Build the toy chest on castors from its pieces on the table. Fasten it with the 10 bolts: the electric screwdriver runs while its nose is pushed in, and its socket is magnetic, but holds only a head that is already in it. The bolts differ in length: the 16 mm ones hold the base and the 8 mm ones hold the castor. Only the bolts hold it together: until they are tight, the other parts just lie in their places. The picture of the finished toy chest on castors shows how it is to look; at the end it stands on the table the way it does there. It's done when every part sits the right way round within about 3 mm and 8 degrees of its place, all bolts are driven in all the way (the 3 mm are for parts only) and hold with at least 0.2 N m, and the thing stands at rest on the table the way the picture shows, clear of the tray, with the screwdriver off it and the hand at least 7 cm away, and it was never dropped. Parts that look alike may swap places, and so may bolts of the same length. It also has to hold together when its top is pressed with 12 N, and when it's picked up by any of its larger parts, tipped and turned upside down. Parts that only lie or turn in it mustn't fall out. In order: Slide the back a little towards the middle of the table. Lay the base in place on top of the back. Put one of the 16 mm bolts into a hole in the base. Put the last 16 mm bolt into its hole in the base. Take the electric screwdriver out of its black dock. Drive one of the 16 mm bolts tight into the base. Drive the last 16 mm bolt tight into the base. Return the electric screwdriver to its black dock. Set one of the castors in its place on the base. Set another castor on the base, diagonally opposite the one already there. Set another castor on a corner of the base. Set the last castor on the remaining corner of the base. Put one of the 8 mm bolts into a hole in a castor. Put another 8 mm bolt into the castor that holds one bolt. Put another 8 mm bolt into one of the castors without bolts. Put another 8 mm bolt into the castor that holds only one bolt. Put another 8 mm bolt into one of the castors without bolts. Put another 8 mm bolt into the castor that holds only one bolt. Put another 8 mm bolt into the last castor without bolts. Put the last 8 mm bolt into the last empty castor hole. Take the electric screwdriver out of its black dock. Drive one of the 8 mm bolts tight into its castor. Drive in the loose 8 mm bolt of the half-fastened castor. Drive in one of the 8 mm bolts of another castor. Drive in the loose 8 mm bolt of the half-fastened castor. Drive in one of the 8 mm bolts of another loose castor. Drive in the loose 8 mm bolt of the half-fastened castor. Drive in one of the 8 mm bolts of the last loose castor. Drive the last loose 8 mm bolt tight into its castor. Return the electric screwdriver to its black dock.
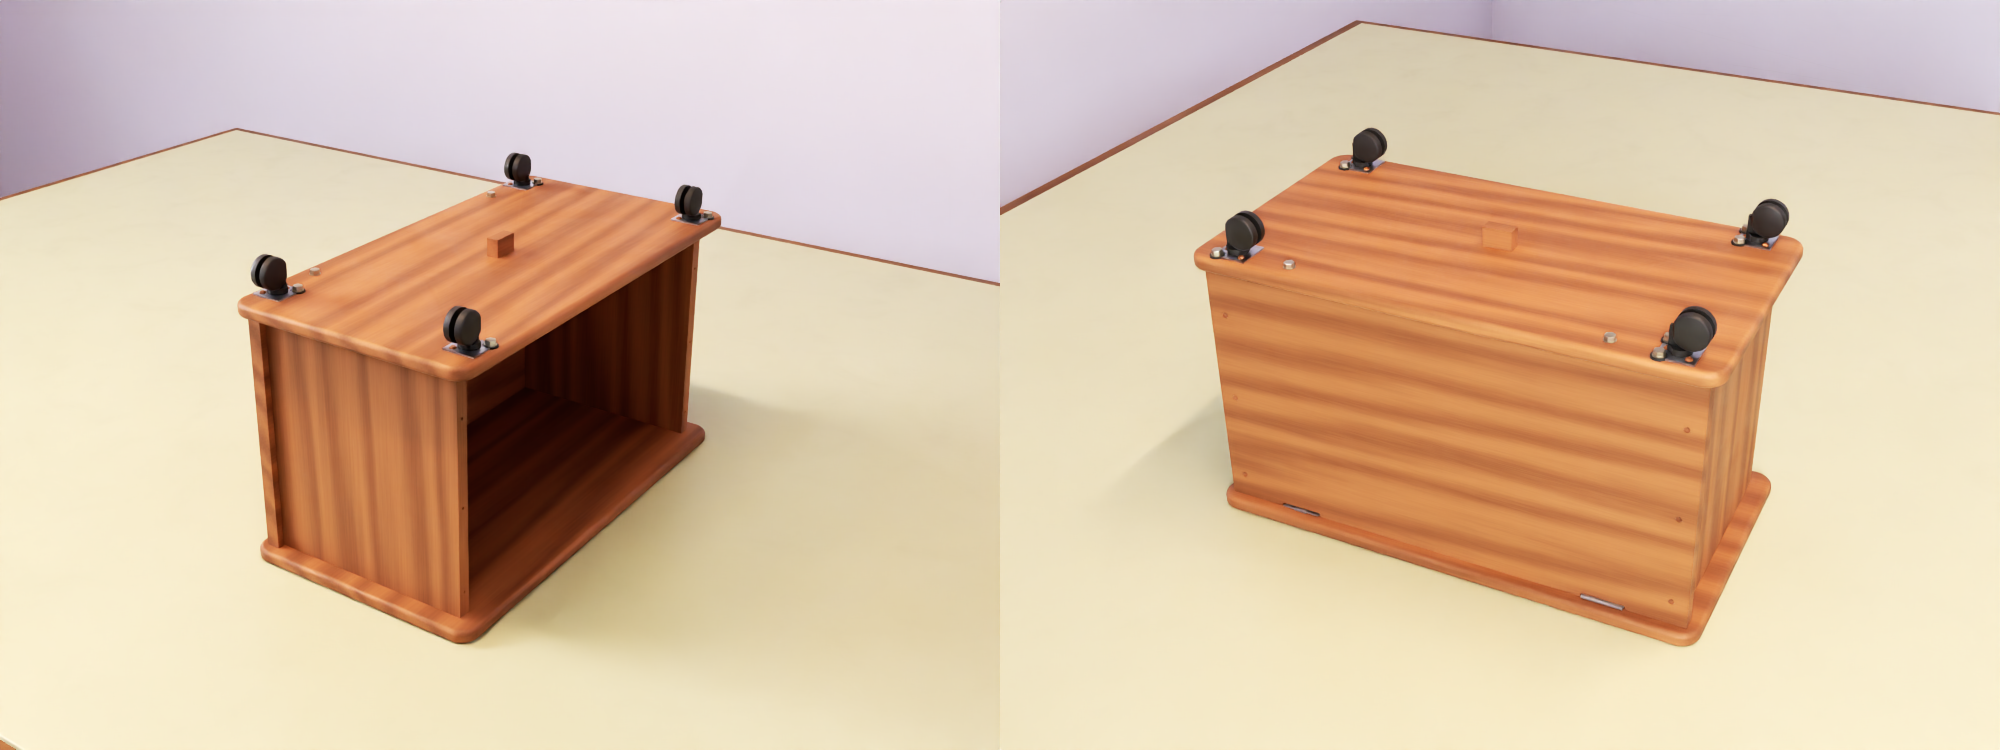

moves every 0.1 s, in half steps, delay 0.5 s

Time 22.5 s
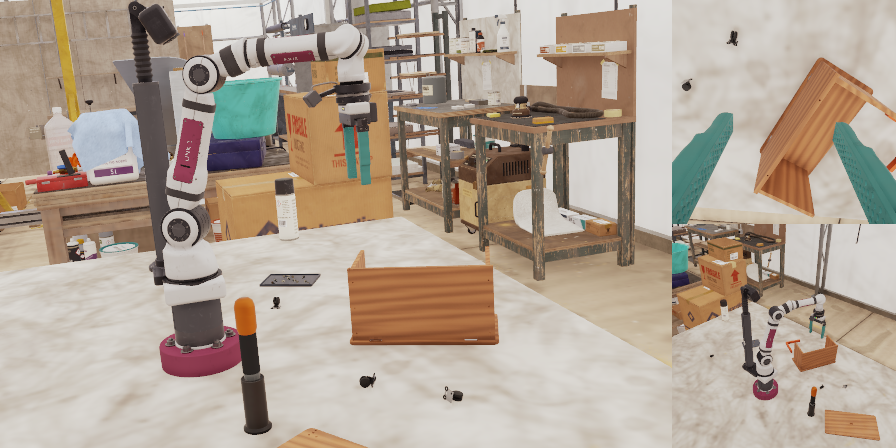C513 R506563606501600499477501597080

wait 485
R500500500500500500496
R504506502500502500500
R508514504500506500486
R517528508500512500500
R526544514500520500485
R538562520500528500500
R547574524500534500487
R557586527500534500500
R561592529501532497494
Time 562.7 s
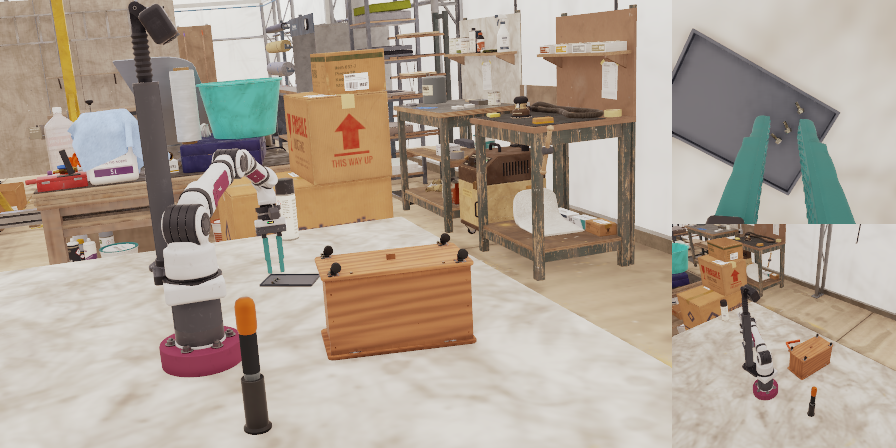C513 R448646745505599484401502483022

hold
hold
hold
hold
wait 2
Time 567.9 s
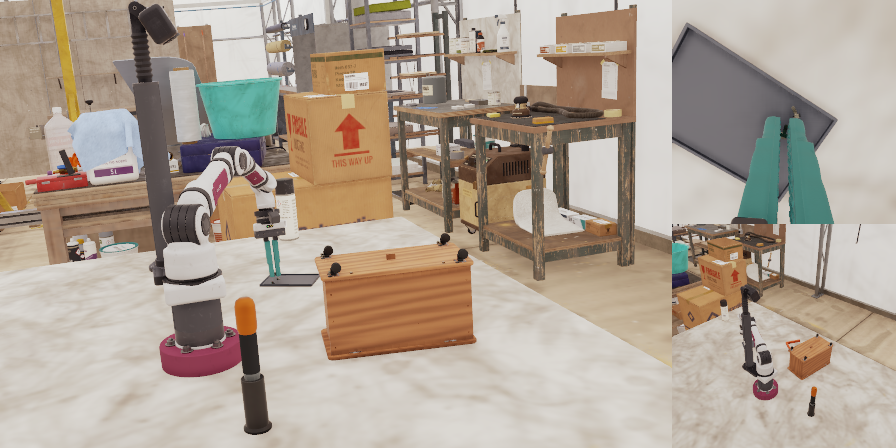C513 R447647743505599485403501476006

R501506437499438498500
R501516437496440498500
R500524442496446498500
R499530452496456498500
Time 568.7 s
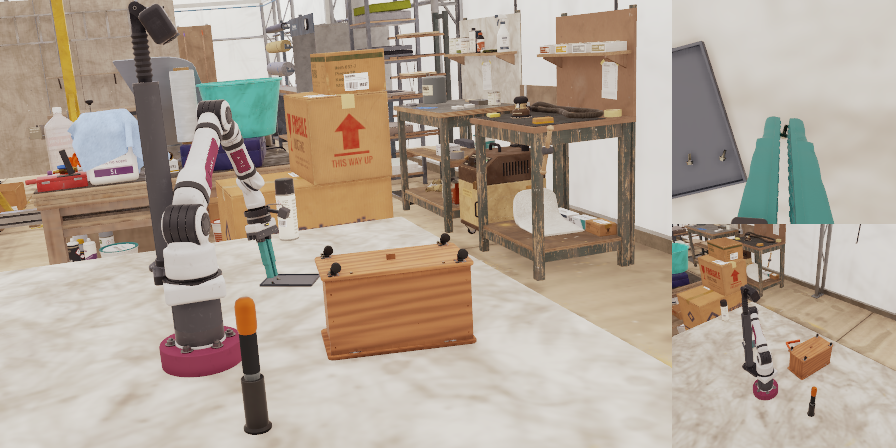C513 R448642720513599494448502414006

R500514500
R500508500
R500504500500500500514
R500502500500500500507
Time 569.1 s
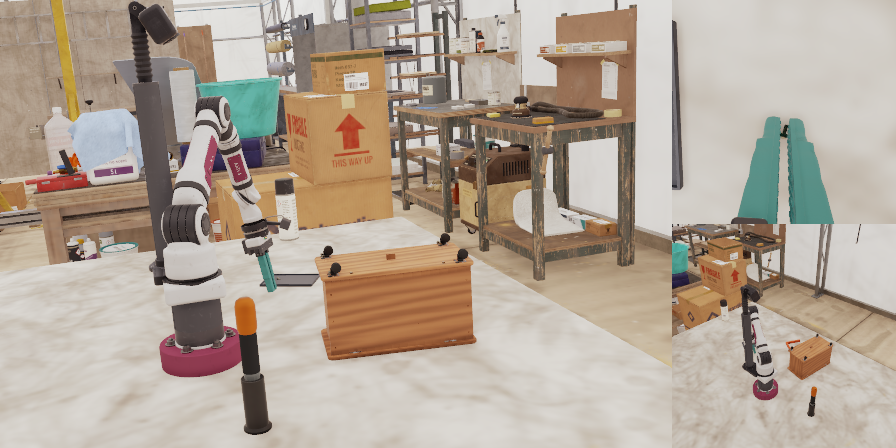C513 R448649712516599497472501404006

hold
hold
hold
hold
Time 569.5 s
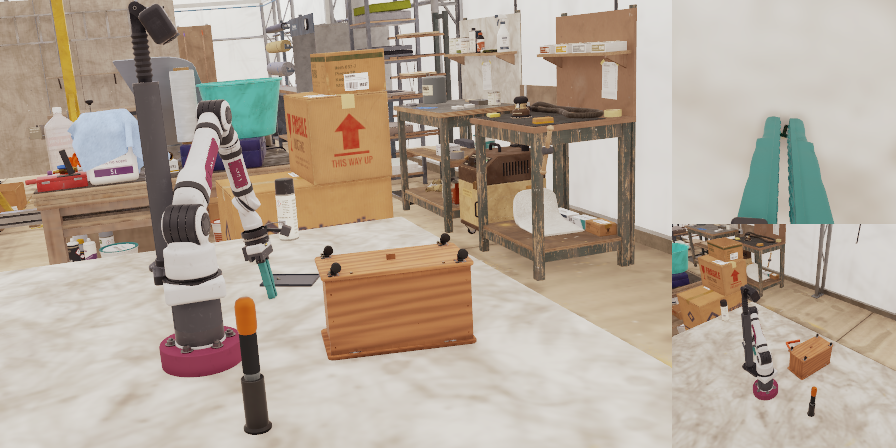C513 R448652712516599497475501403006

hold
hold
hold
hold
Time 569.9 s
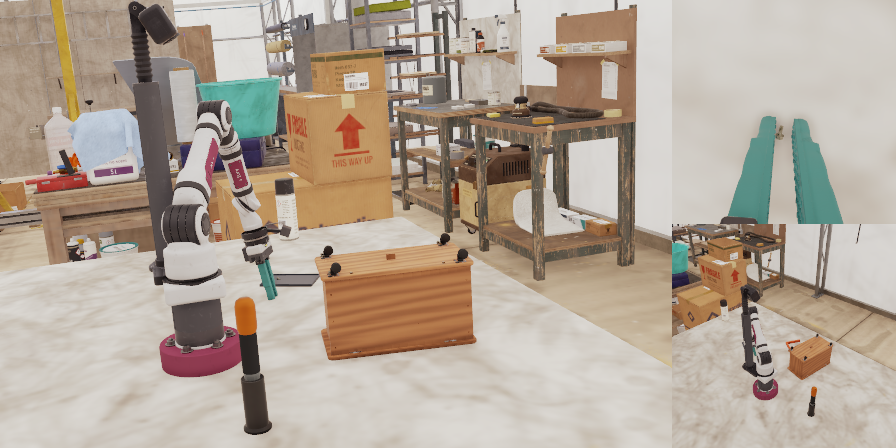C513 R448653712516599497475501403013

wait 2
R500498500500500500505
R500496500
R500494500499500498500
R502492499498500494500
R504490499495500486500
R504490499494502477500
R503490498490502468503
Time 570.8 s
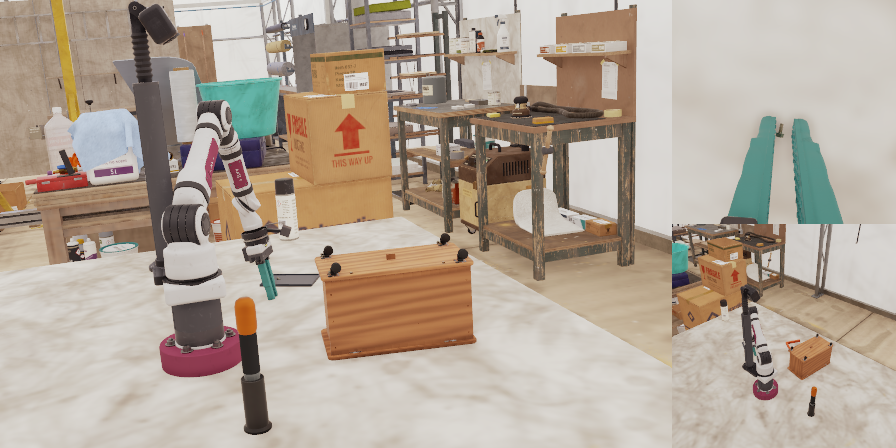C513 R448653712516599497475501403013

R505492497488502457500
R506492498487500448500
R503492501486500444500
R501492502485502442500
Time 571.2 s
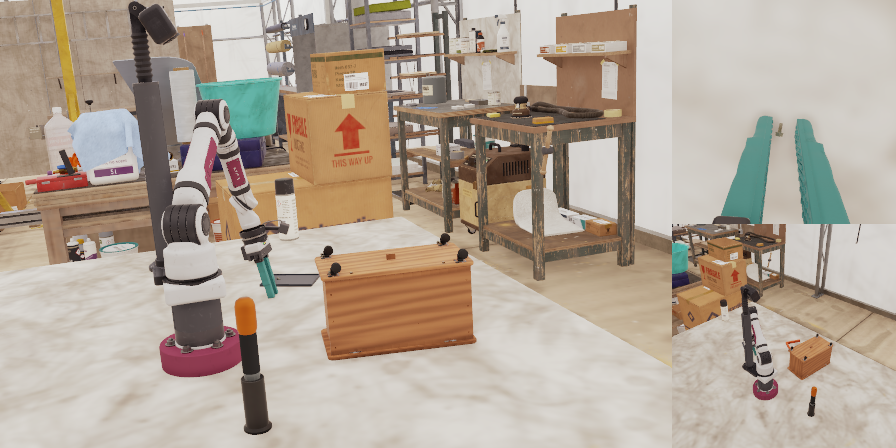C513 R448651712521598495475501403018

R497492502485502442500
R494494502486500447500
R491498501488500453500
R491502501490500461504
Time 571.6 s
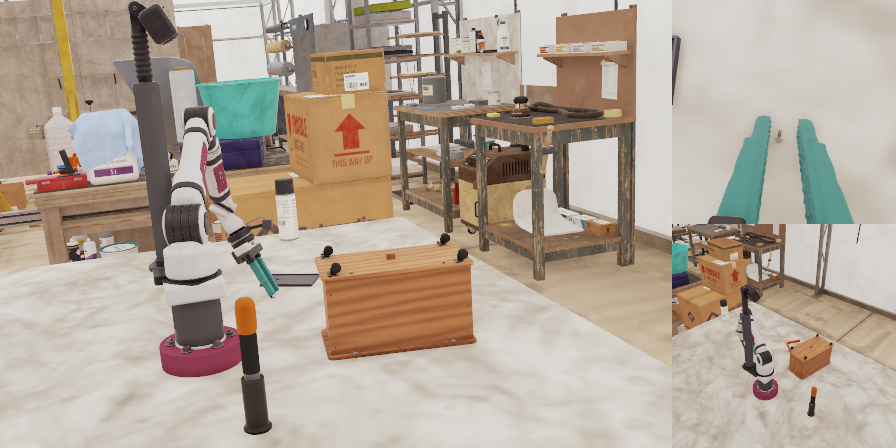C513 R450649711547587488474501403021

R489506502492500470500
R489510502494500480500
R494510502498500489497
R498508501499500496500
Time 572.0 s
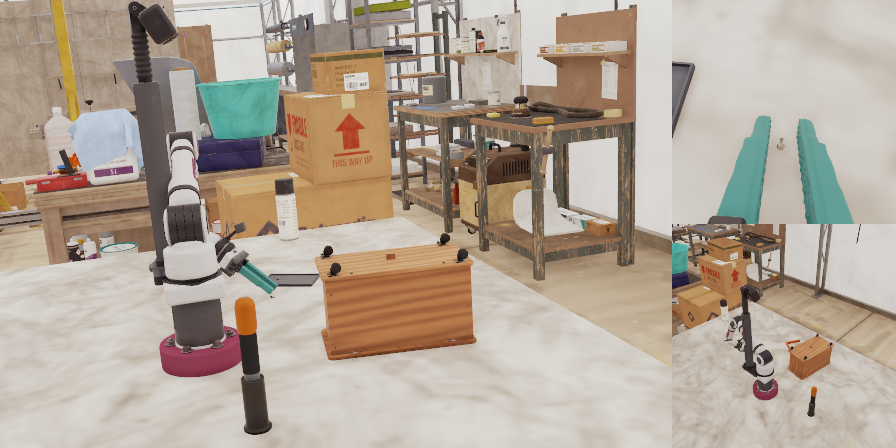C513 R450647712577560480474502404021

hold
R500502500
hold
hold
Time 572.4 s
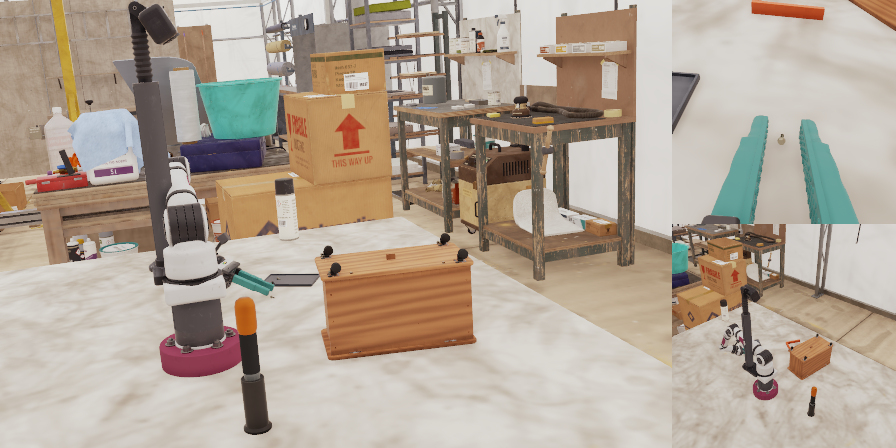C513 R448647712589540477474502404025

hold
hold
hold
hold
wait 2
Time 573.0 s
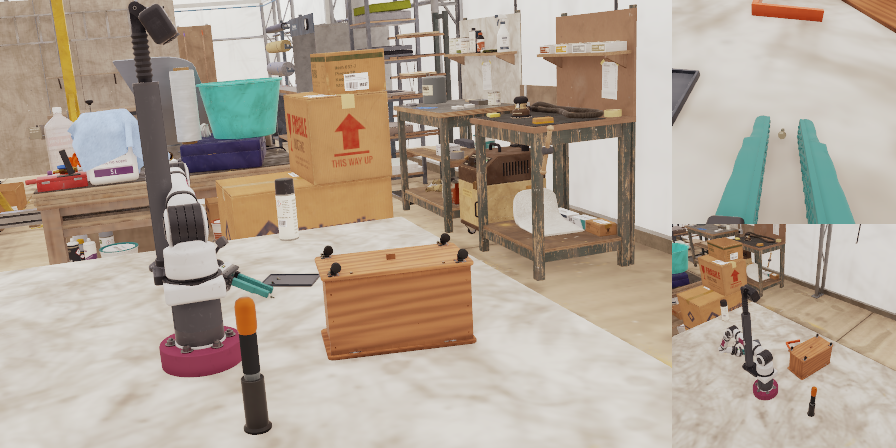C513 R448649712589538477474503403022

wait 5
R500500500500500500497
R500500500500502500507
R500502500500506500490
R503504501500508500495
R504506499500508500497
R506506498500508500500
R504504499
R504504499500502500500
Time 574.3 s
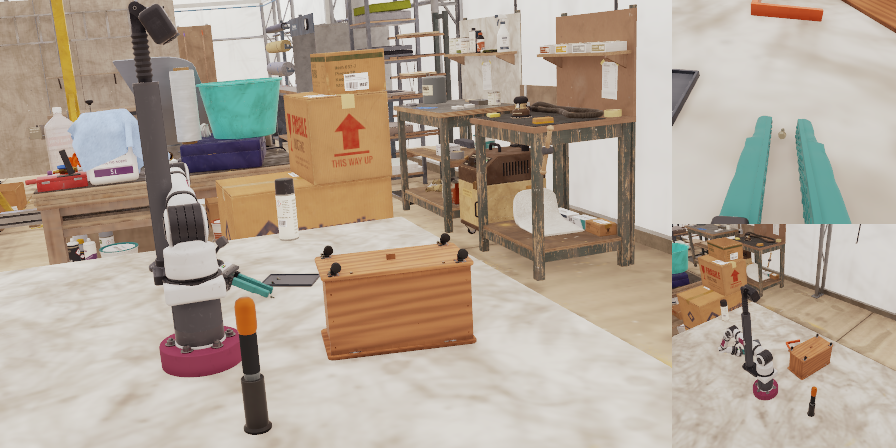C513 R448649712589538476473503404019

R504504499
R503504498
hold
hold
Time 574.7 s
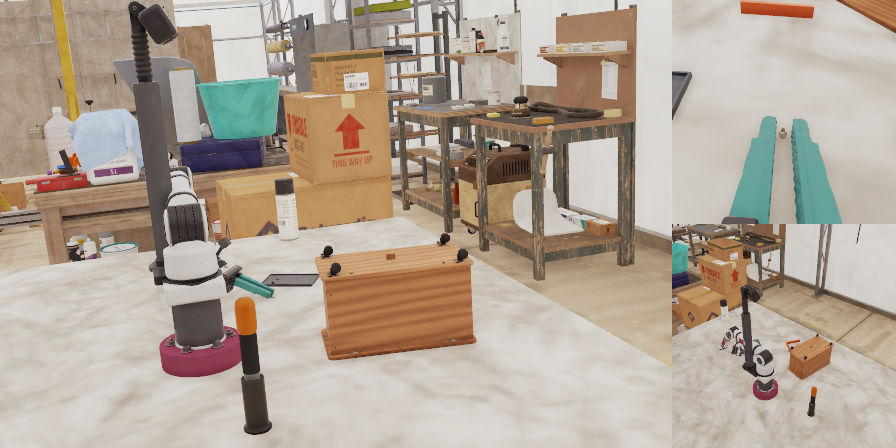C513 R448650712587538471467503406012

hold
hold
hold
hold
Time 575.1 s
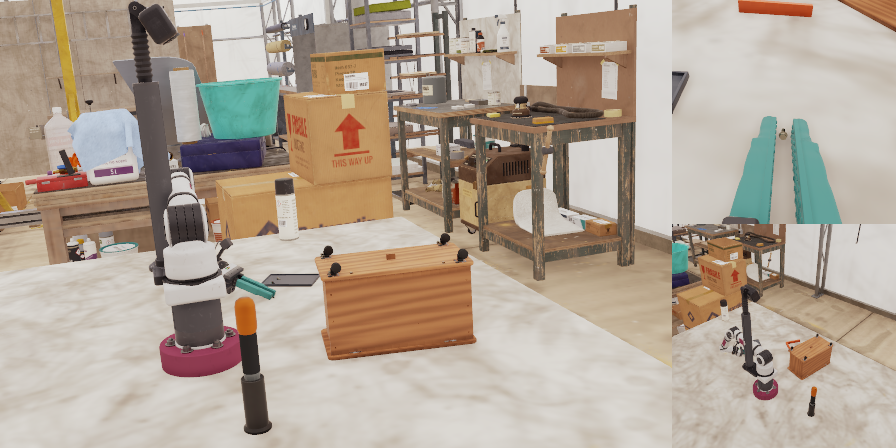C513 R449650712587538470467503406011

hold
R500500500500500500503
R500500500500500500503
R500500500500500500488
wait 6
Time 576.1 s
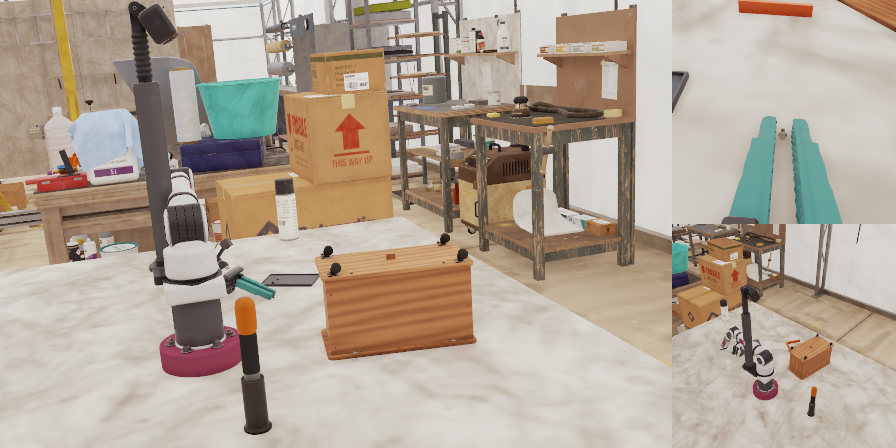C513 R449650712588538470467503406006

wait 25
R500498500
R500492500
R502480496498502501500
R503470491499506503500
R505454482501510504500
R507440474500516507500
R512428461499522510500
R516420448500528514500
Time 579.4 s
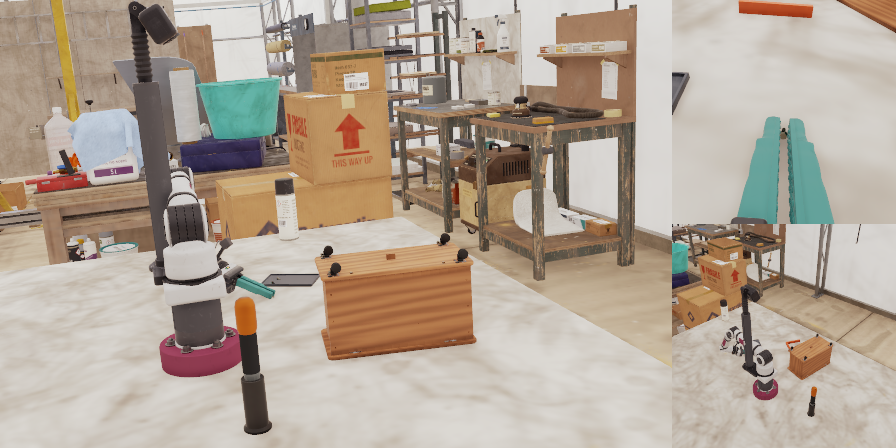C513 R449650712587538470467503406006

R517412440500534517500
R516408434501538519500
R515410429503540519500
R516414427506540520500
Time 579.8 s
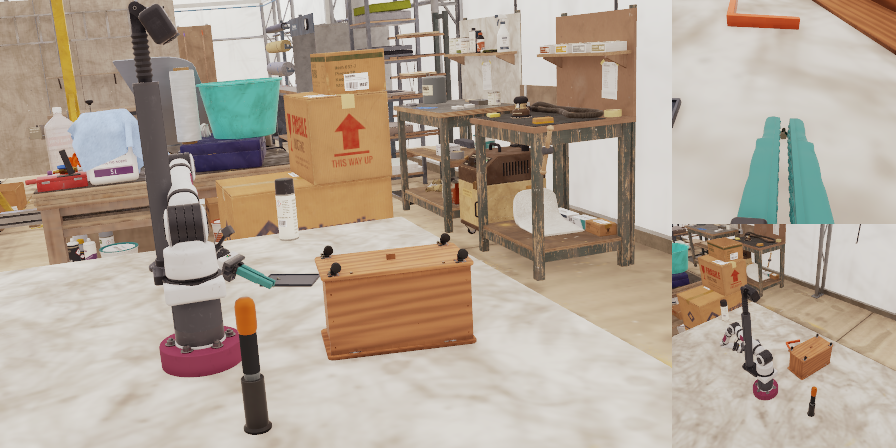C513 R450641708584542465461502408006

R517416426509542520500
R520418422511542519500
R521424421513544520500
R525432418515546519500
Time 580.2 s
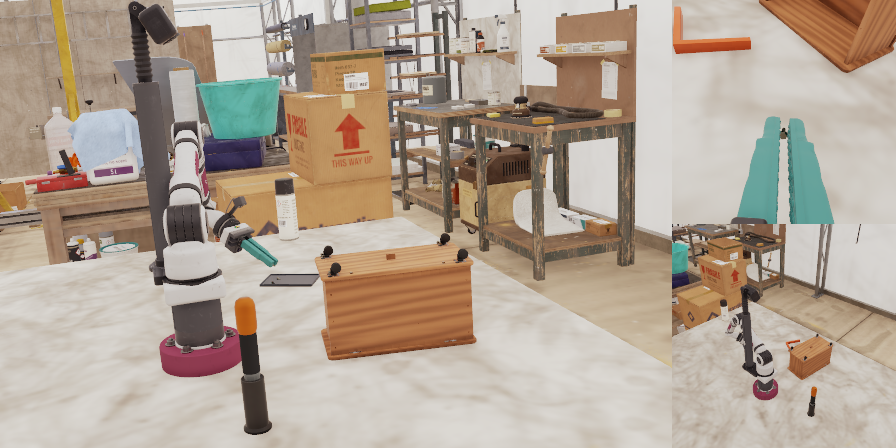C513 R453624697569552450443497418006

R526438417519548518500
R528444413523548516500
R530454412526548514500
R533462410528550510500
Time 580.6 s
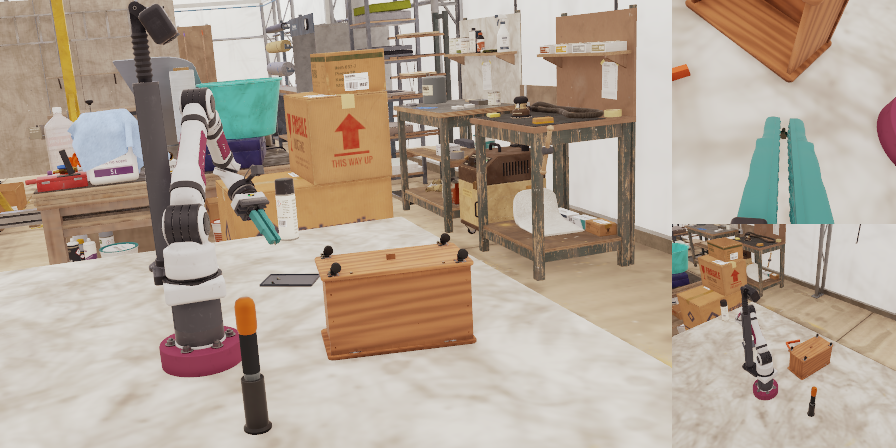C513 R457606681544566438423492437006

R534470407531552506500
R536478406533552502500
R538488407533552495500
R542498409534552489500
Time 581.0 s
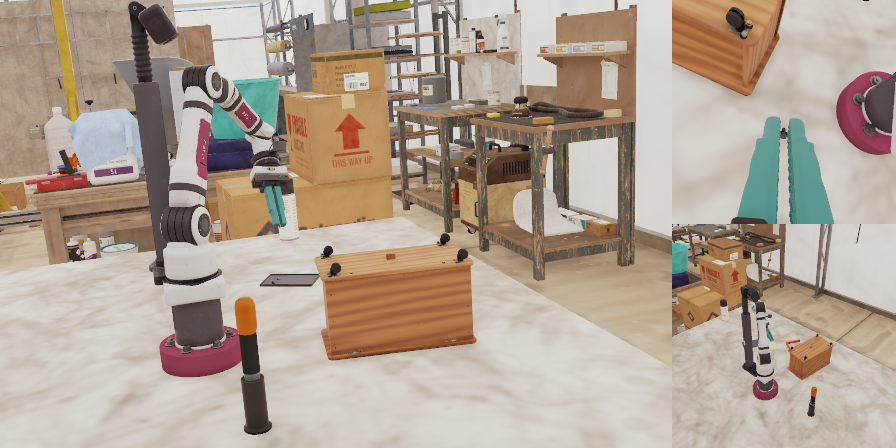C513 R461595666517578439409488460006

R545508409532552483500
R547516408530550480500
R547524408525550476500
R545532409521548474500
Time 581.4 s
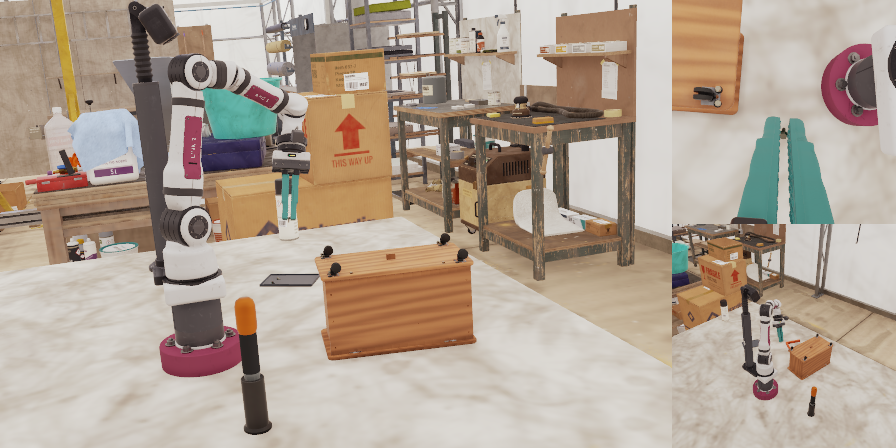C513 R468588646489592461401486496006

R540538420517542474500
R534540432512536478500
R526538449508528483500
R519532463504518488500
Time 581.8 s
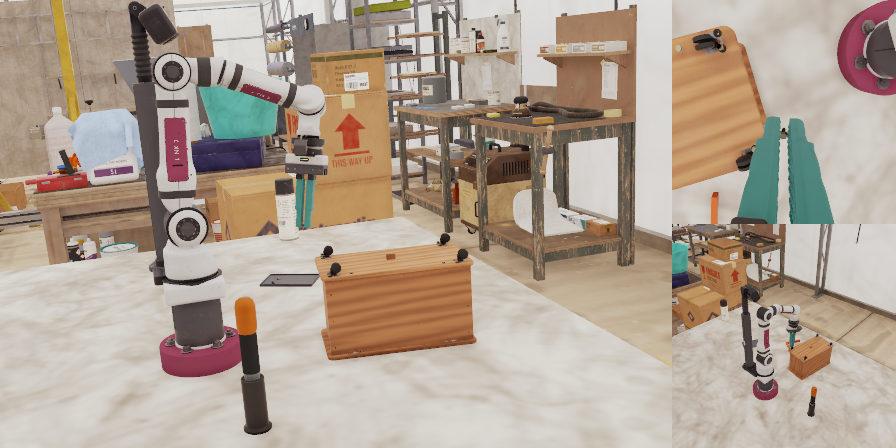C513 R477589627488599491405492530006

R512524478500510493500
R506516491
R502508499
R500504500
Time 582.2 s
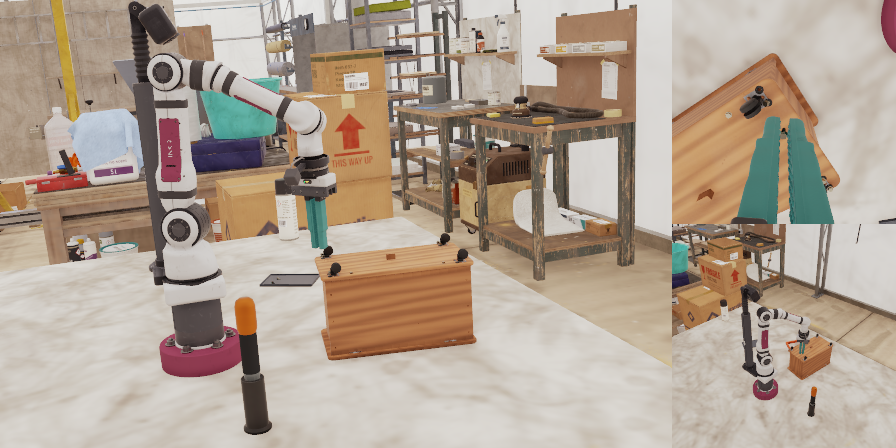C513 R484596613502600506416499554006

hold
hold
hold
hold
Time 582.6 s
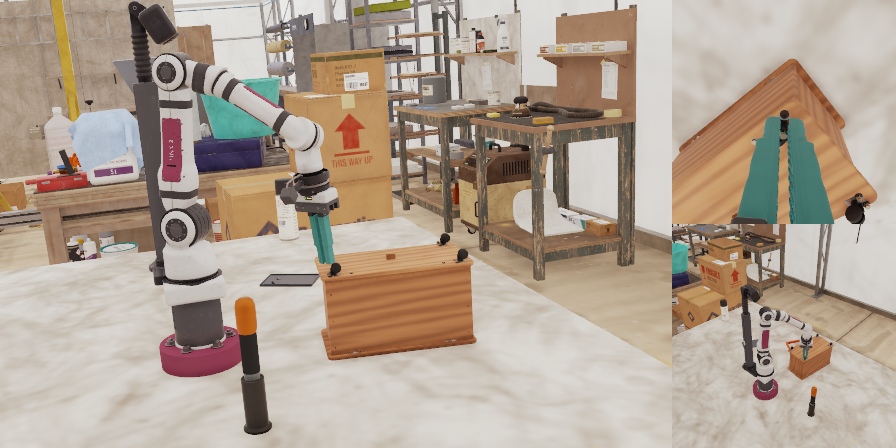C513 R488602607510599508423503564006

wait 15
R500502500
R500506500
R499510498
R499512498
R499514498
R499514498
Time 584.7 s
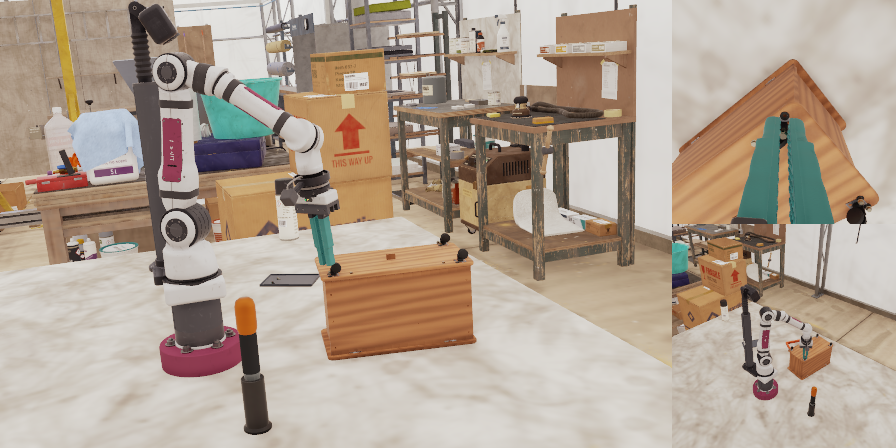C513 R488603607510599508423503564006

R500514500
R500510500
R500508500
R500506500502500499500
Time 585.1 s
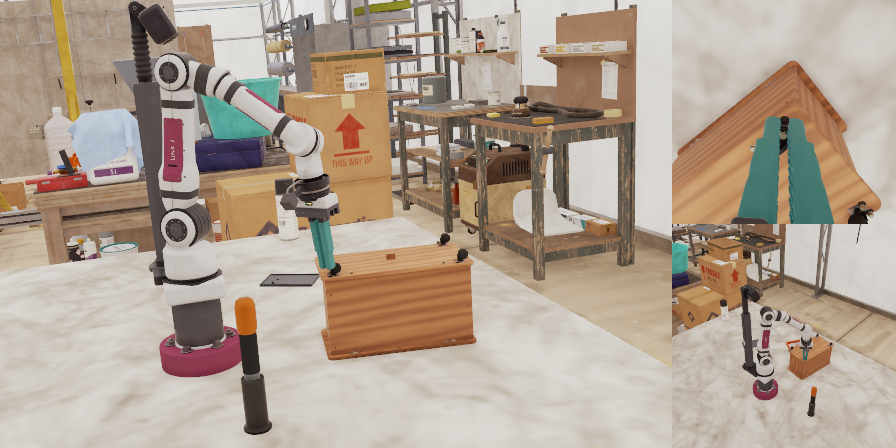C513 R488605606510599508423503564006

R500506500
hold
hold
hold
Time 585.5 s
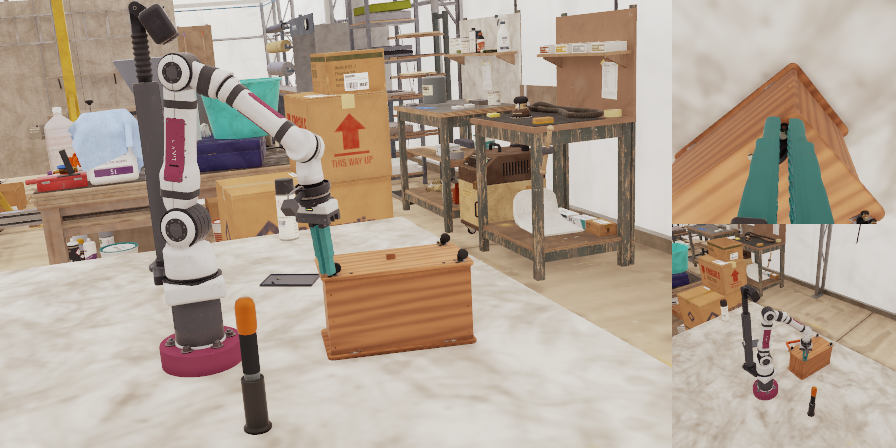C513 R488607606510599508423503564006

hold
hold
hold
hold
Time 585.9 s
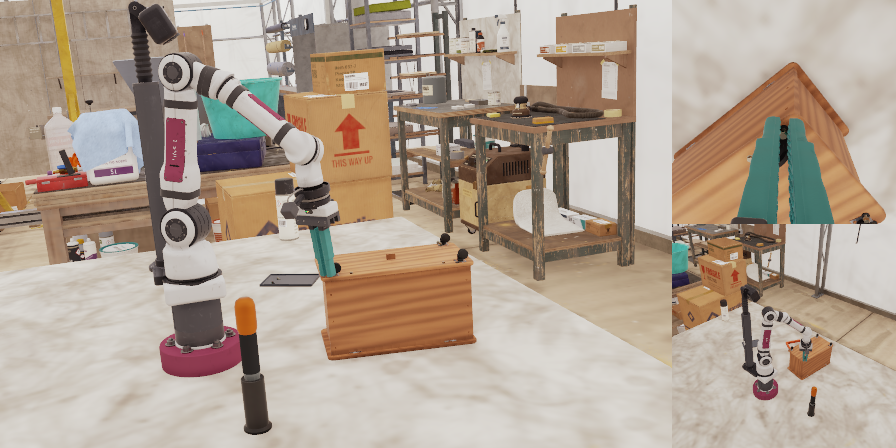C513 R488608606511599509423503564006

hold
hold
R500502500
hold
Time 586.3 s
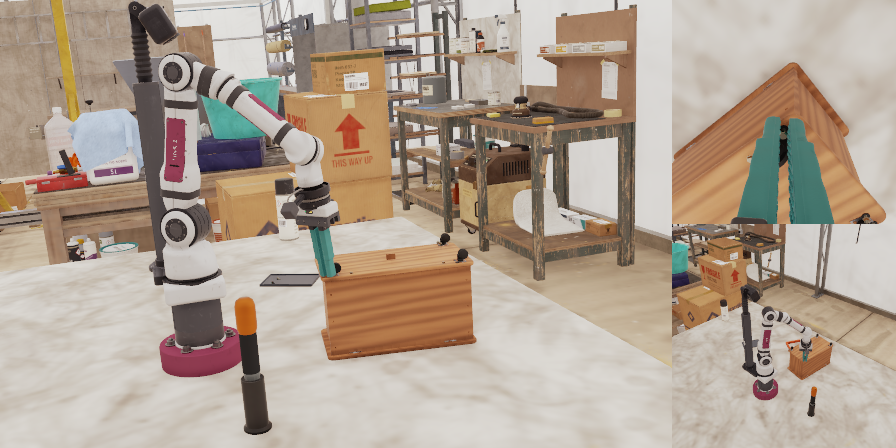C513 R488608606511599509423503564006

hold
R500502500
hold
hold
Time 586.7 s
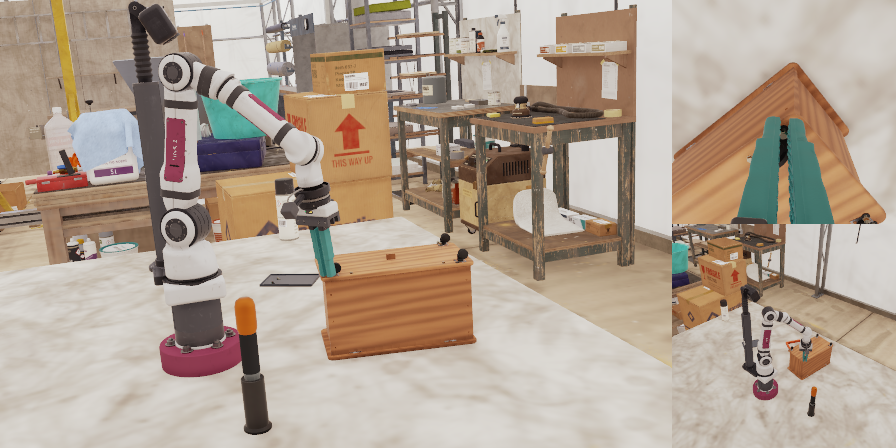C513 R488608606511599509423503564006

hold
hold
hold
hold
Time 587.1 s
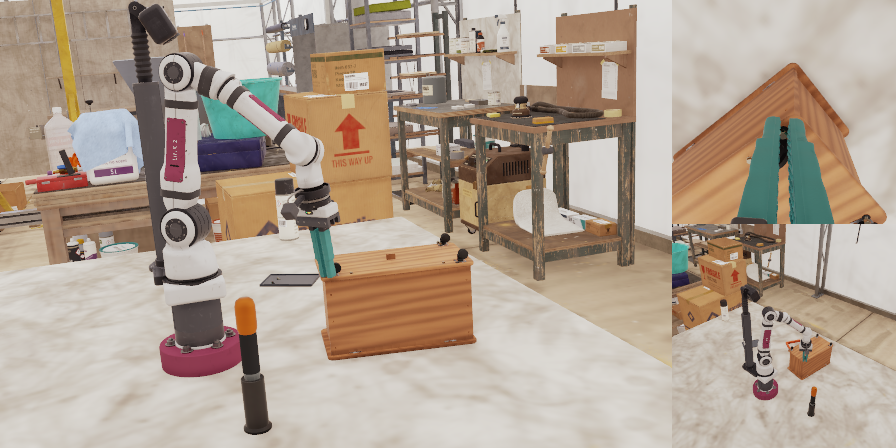C513 R488609606511599509423503564006

hold
hold
hold
R500502500
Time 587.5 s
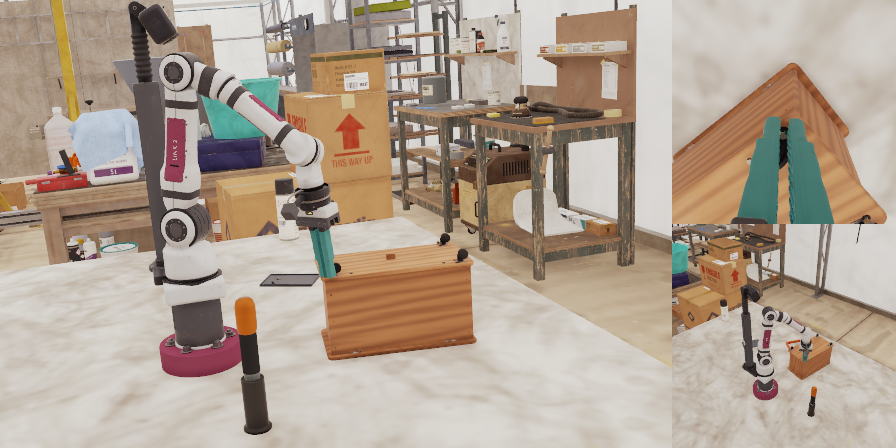C513 R488609606511599509423503564006

R500502500500500500514
R500502500500500500509
hold
hold
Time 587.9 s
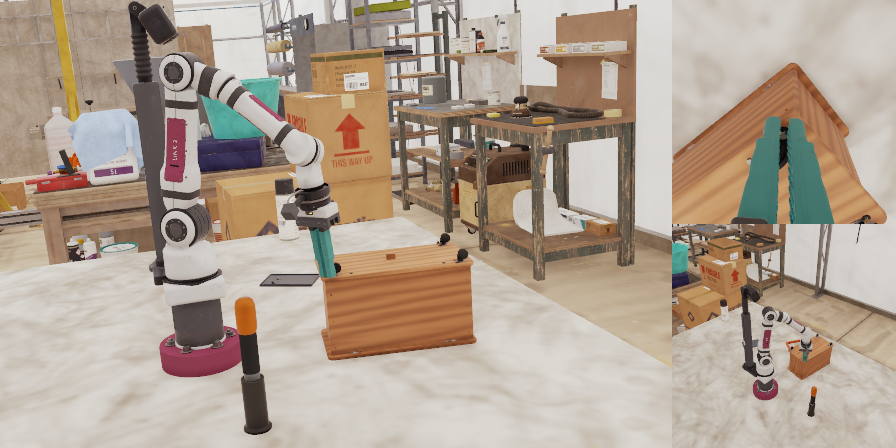C513 R488609606511599509423503564006

hold
hold
hold
hold
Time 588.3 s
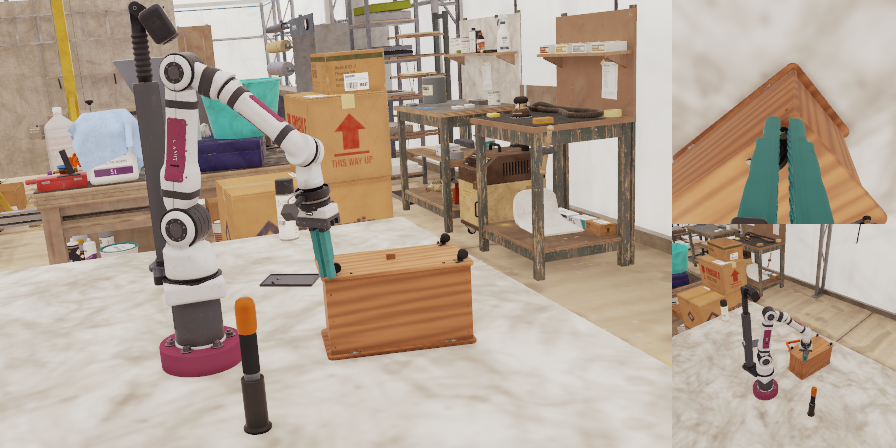C513 R488609606511599509423503564013

hold
hold
hold
hold
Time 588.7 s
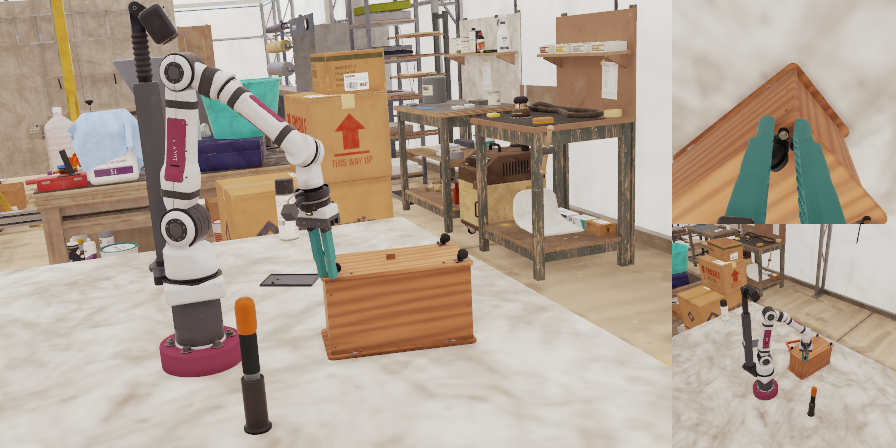C513 R488609606511599509423503564015

hold
hold
hold
hold
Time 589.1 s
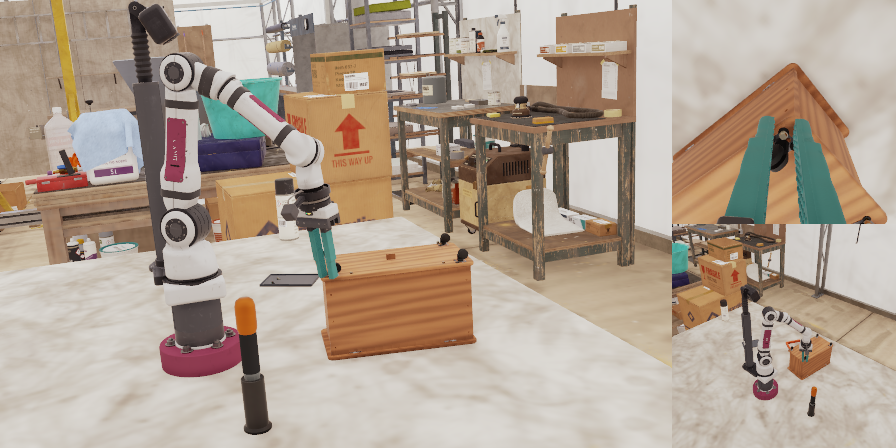C513 R488609606511599509423503564015

hold
hold
hold
hold
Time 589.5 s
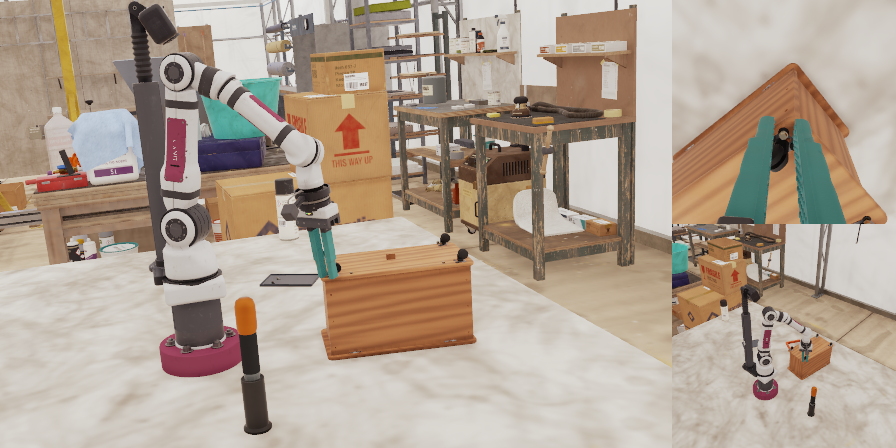C513 R488609606511599509423503564015

hold
hold
hold
hold
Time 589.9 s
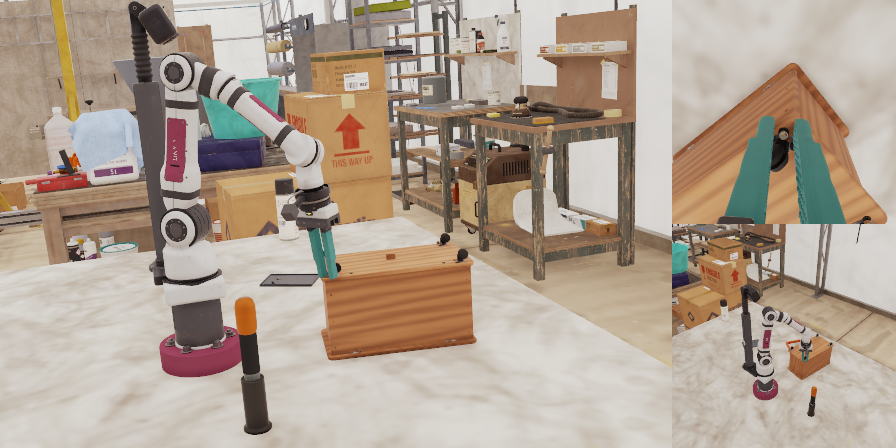C513 R488609606511599509423503564015

hold
hold
hold
hold
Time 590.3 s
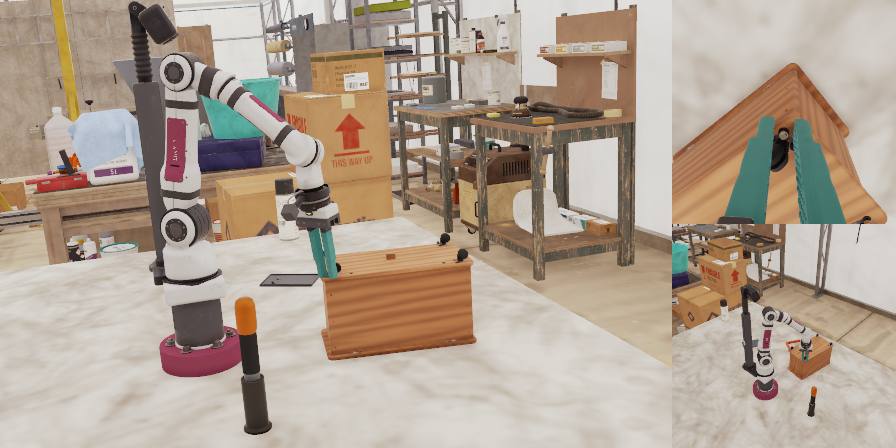C513 R488609606511599509423503564015

hold
hold
hold
hold
